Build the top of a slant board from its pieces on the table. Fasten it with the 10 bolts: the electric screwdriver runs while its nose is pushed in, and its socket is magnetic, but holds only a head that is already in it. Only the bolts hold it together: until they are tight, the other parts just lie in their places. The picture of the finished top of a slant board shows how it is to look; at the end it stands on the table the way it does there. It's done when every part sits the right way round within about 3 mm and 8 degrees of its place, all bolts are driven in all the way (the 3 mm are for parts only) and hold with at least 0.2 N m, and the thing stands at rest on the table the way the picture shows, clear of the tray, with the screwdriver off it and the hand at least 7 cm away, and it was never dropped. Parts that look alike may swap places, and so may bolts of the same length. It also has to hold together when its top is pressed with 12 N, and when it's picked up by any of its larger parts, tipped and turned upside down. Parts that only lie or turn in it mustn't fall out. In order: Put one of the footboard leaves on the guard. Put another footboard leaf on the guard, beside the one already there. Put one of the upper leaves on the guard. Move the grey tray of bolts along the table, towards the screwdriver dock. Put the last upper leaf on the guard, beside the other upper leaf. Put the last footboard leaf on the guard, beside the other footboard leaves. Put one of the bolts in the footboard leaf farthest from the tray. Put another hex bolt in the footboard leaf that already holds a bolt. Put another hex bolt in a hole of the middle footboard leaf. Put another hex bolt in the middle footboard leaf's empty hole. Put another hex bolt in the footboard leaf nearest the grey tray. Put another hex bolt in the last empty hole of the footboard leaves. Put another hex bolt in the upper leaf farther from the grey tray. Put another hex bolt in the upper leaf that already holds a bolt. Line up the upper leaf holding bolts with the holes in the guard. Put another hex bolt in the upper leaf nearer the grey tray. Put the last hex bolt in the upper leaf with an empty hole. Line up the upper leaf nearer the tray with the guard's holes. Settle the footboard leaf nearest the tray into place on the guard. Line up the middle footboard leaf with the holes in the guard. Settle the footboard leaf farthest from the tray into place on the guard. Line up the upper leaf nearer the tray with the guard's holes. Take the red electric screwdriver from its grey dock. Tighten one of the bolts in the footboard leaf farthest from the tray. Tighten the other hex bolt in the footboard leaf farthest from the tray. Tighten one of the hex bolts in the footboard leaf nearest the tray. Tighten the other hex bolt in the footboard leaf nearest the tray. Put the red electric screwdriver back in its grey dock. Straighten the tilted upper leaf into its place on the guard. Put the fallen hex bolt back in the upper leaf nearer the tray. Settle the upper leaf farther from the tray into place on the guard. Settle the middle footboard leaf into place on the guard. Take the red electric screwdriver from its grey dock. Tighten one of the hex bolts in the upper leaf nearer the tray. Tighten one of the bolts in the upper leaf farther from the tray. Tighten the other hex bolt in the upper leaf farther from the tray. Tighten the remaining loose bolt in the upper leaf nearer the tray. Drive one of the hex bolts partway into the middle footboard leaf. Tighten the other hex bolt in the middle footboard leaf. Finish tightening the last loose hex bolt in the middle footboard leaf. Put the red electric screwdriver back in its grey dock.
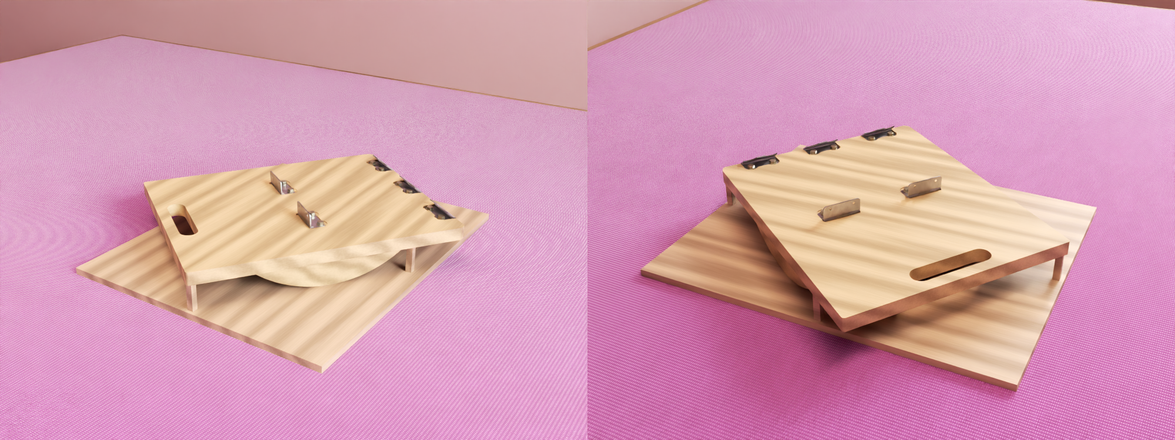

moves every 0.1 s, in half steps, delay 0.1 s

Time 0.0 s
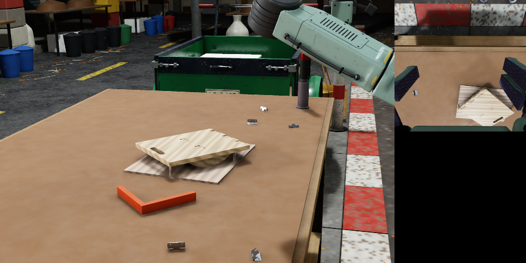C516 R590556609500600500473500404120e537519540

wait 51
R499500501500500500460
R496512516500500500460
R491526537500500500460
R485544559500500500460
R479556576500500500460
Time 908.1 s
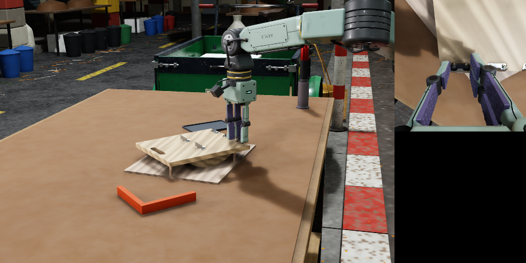C516 R524604600501600499448501586031e584527536

R499498501499500504500
R500498500
hold
hold
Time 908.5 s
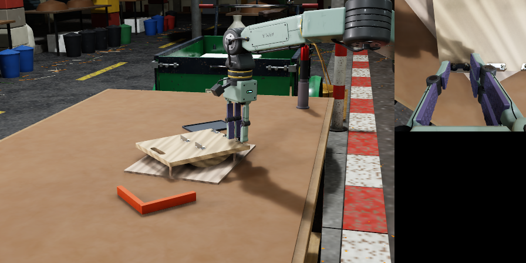C516 R524604601499600499448501586031e585526536

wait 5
R500500500503500497500
R500500500504500496500
hold
hold
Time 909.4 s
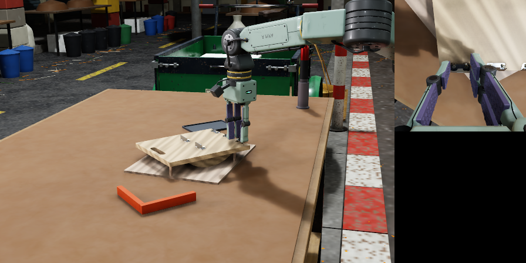C516 R524604601501600500448500586031e585527536

hold
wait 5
R500504500
R501510499
R501510499
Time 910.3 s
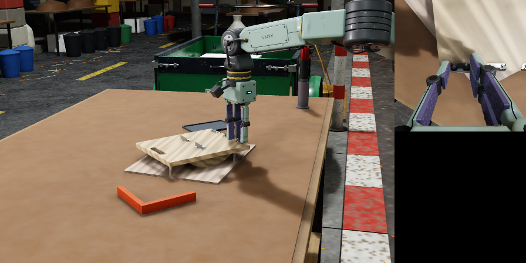C516 R524604601501600500448500585031e585527536

hold
hold
hold
hold
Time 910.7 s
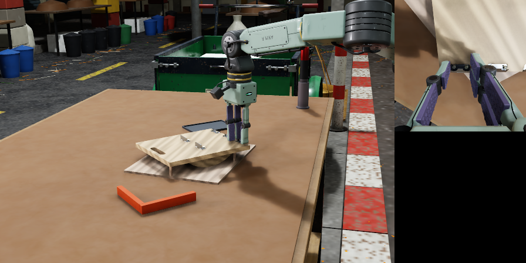C516 R524605600501600500448500586031e584528536

hold
hold
hold
hold
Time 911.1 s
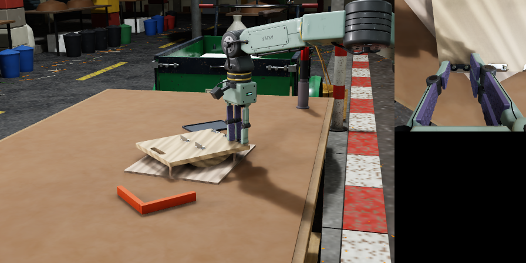C516 R524605600501600500448500586031e584528536

R500500500
R500498500
R499496501
R499494501
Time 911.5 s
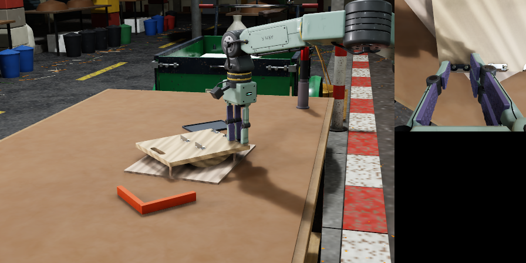C516 R524605600501600500448500585031e585528536

R500494500
hold
R500500500
hold
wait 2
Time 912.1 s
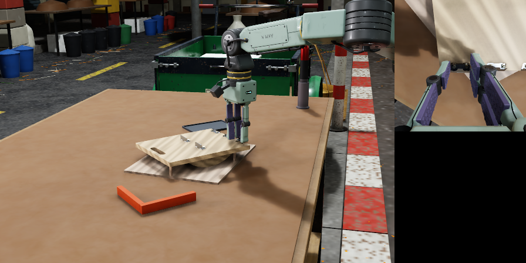C516 R524604601501600500448500586031e585527536

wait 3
R500504500
R500508500
R501508501
hold
R500500500
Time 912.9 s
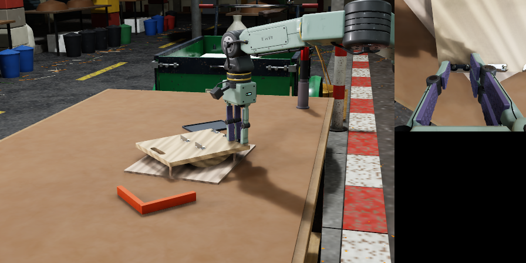C516 R524605601501600500448500585031e584528536

hold
hold
hold
hold
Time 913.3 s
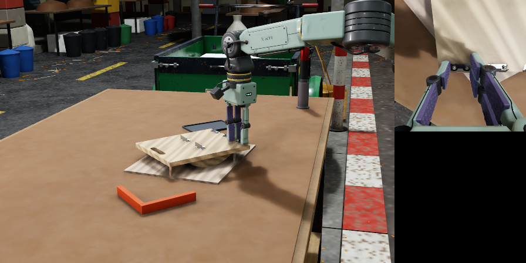C516 R524605601501600500448500586031e584528536

hold
hold
hold
hold
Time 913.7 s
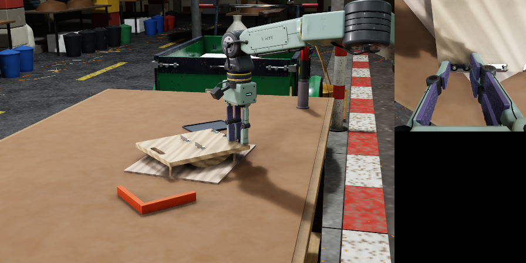C516 R524605601501600500448500586031e584528536

hold
hold
hold
hold
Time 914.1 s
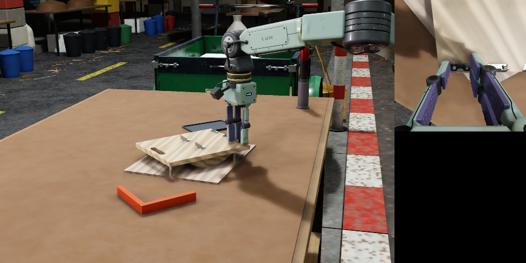C516 R524605601501600500448500586031e584528536

hold
hold
hold
hold
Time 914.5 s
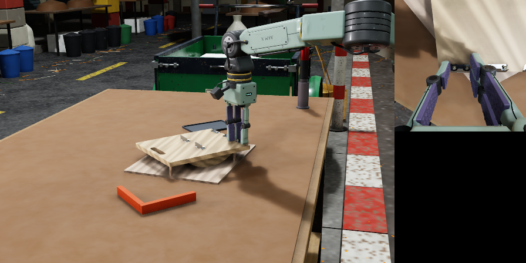C516 R524605601501600500448500586031e584528536

R500498500
R501496499
R501494499
R501494499
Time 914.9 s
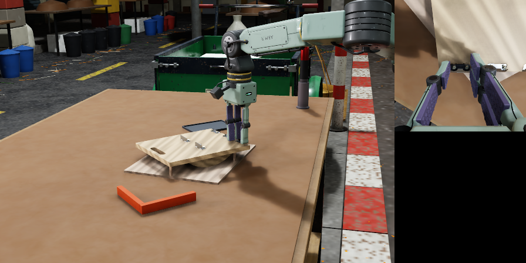C516 R524605601501600500448500586031e584527536

R500494500
hold
hold
hold
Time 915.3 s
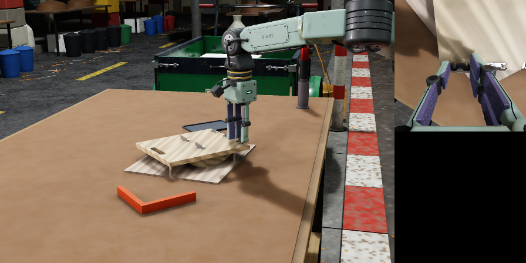C516 R524604600501600500448500586031e585527536

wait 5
R500500500500500503500
R500500500501500504500
hold
hold
hold
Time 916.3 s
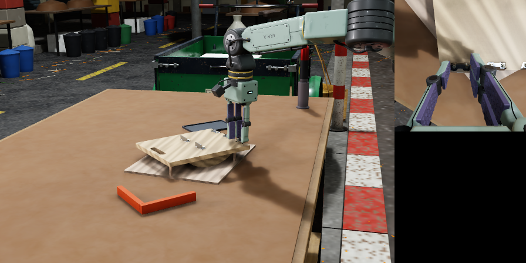C516 R524604600499600501448499585031e586527535

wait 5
R499500501499500499500
R499500501497500497500
hold
hold
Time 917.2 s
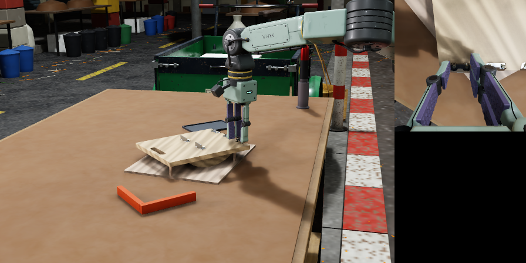C516 R524604601500600500448500585031e585527536

hold
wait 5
R500502500
R499506499
R499508499
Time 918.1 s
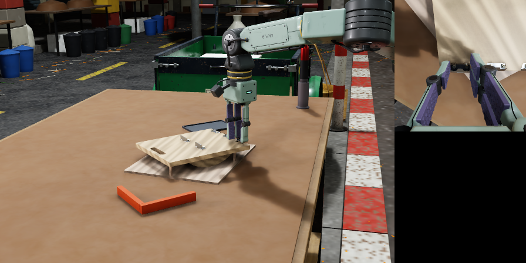C516 R524604601500600500448500586031e585527536

R500506500
hold
hold
hold
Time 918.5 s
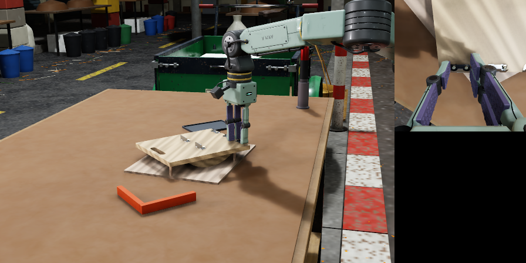C516 R524605601500600500448500586031e584527536

hold
hold
hold
hold
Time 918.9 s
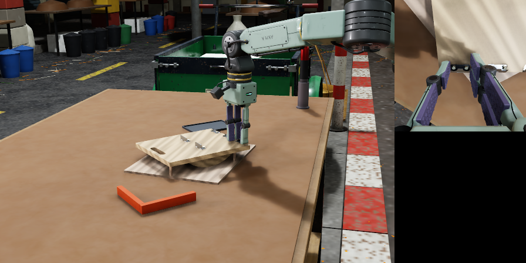C516 R524605601500600500448500586031e584527536

hold
hold
hold
hold
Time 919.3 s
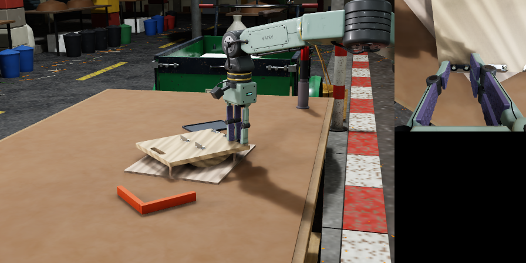C516 R524605601500600500448500586031e584527536

hold
hold
hold
hold
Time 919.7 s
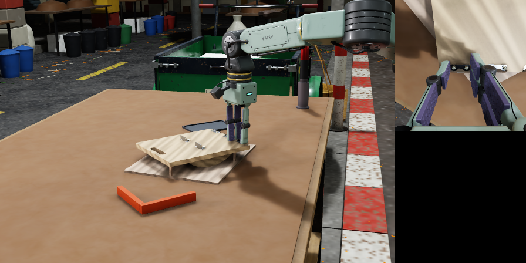C516 R524605601500600500448500586031e584527536

hold
R500500500500500500514
R500500500500500500507
hold
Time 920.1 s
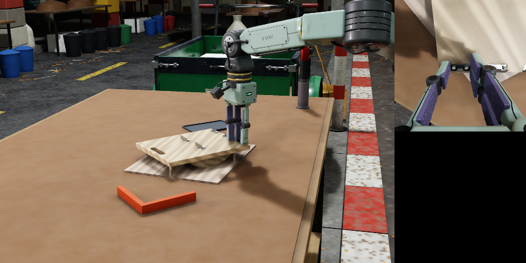C516 R524605601500600500448500586035e584527536

hold
hold
hold
hold
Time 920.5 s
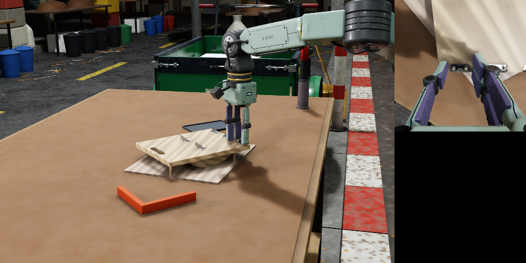C516 R524605601500600500448500586039e584527536

R500494500500500500504
R501488501500500500505e501502499
R500482500
R499482499
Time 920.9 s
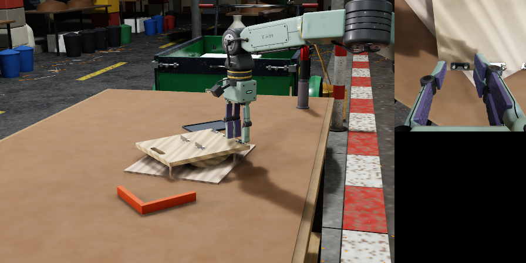C516 R524603601500600500448500586044e585527536

R499486499
R500494500
hold
hold
hold
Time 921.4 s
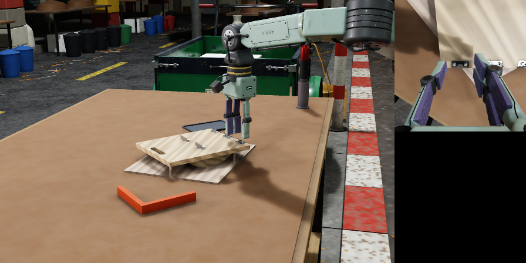C516 R524601601500600500448500586044e585526536

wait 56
R500502500500500500503
R499510499
R500518497
R500522500500500500495
R501520501
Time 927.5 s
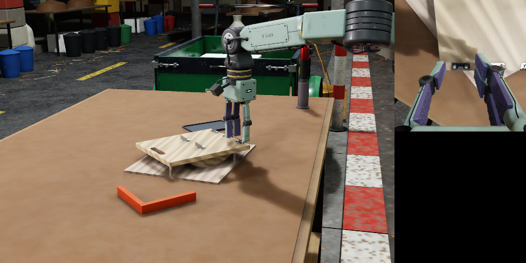C516 R524603600500600500448500585046e585527536

hold
R500504500
hold
hold
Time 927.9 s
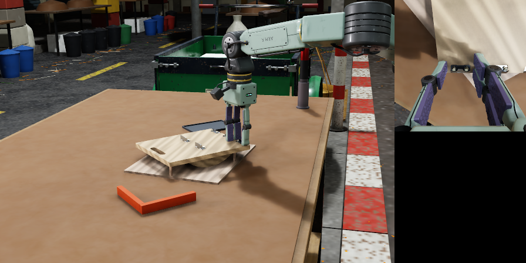C516 R524605600500600500448500586042e584528535

hold
hold
hold
hold
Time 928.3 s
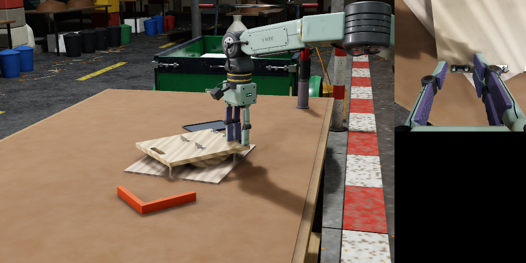C516 R524605600500600500448500586042e584528535

hold
hold
hold
hold
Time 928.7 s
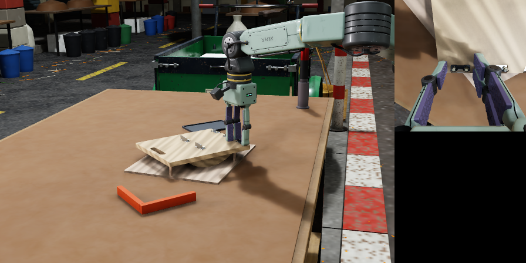C516 R524605600500600500448500586042e584528535

hold
hold
hold
hold
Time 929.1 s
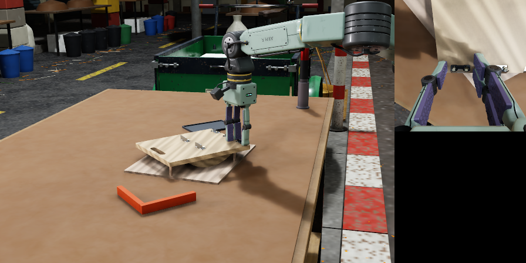C516 R524605600500600500448500586042e584528535

hold
hold
R500500500500500500480
hold
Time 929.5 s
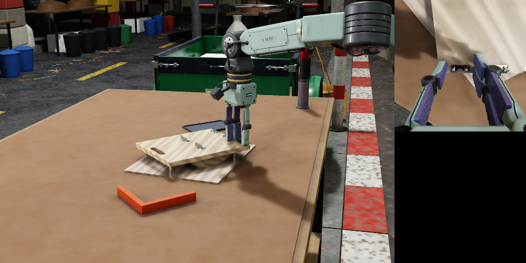C516 R524605600500600500448500586042e584528535

hold
hold
hold
hold
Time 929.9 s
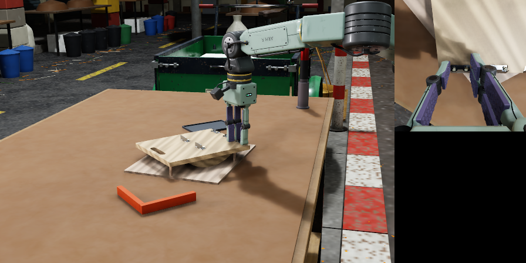C516 R524605600500600500448500586032e584528535

hold
R499500499
hold
R497500497
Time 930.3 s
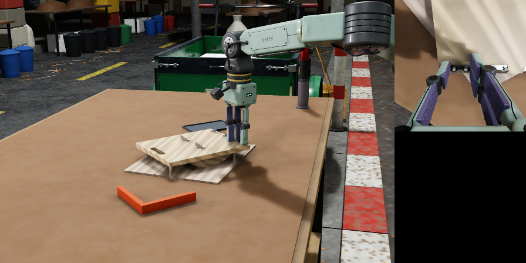C516 R524605600500600500448500586031e584528535

hold
hold
hold
hold
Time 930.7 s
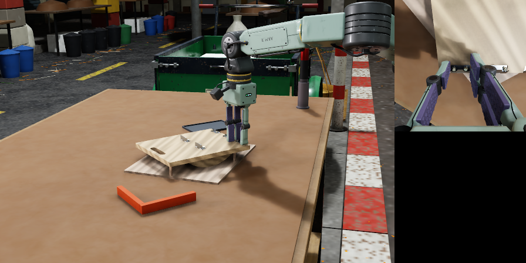C516 R523605600500600500448500586031e584529535

hold
hold
hold
hold
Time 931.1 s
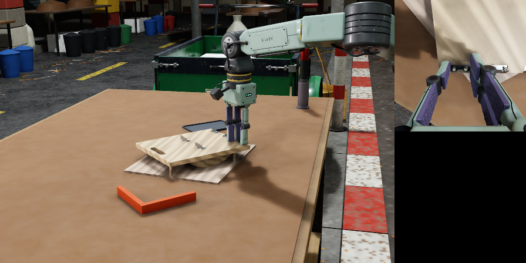C516 R523605600500600500448500586031e584529535

R499498499
R500496500
R500494500
R500492500
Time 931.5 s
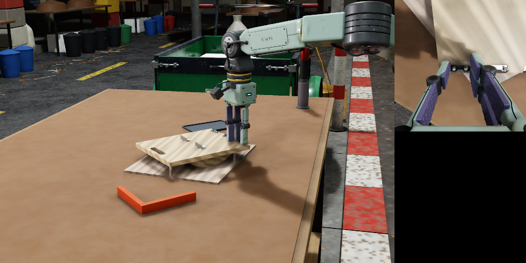C516 R523605600500600500448500586031e584528535

R500494500
hold
hold
hold
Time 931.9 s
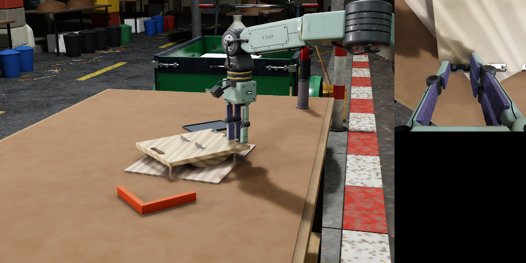C516 R524604600500600500448500585031e585528535

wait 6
R501500499501500499500
hold
hold
hold
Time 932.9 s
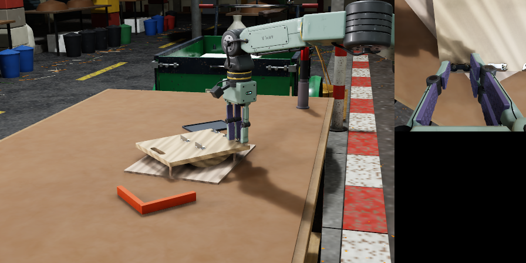C516 R524604600501600500448500586031e585528535

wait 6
R499500501497500500500
hold
hold
hold
hold
hold
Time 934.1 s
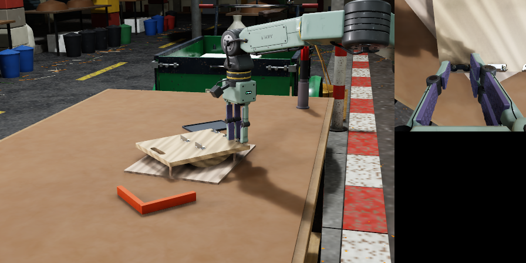C516 R523604600501600499448501586031e584528536

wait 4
R501500501
R501498501503500500500
hold
hold
hold
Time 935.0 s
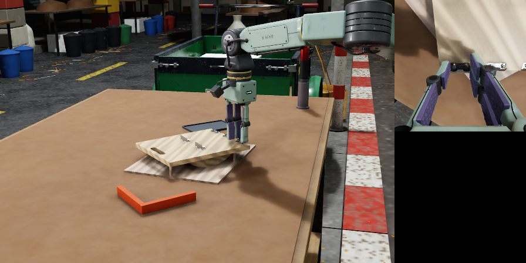C516 R524604601501600500448500586031e585528535

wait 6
R500500500497500503500
R500500500496500504500
hold
hold
hold
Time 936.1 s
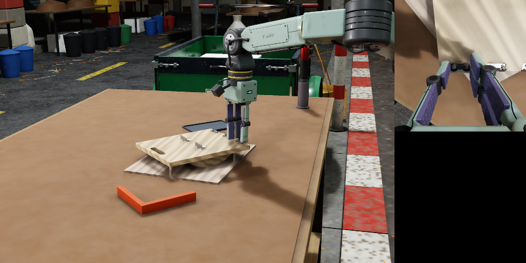C516 R524604601499600499448501586031e585527536

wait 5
R500504500
R500508500
R500508500
hold
